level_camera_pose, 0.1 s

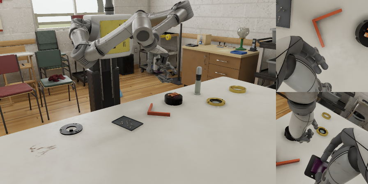R 76 271 1009, -8 98 17, 81 -4 59, 14, tips 16 30 122, 19 72 124, 7 49 68, -11 47 61. L 179 340 1173, 85 52 7, 52 -85 7, 28, tips 15 -29 134, 26 -73 135, 6 -73 135, -11 -43 71. Base. Camera 583, -1 35 94, 100 2 0
R519568502492598517581496559014t500500500i500500500m500500500r500500500 L545585543585552507552415507028t500500500i500500500m500500500r500500500 B500500500

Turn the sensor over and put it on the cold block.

R521570506492598517581496559000t500514496i502486494m500500501 L554589550571564531563424515028t500500499i500499500m500499500
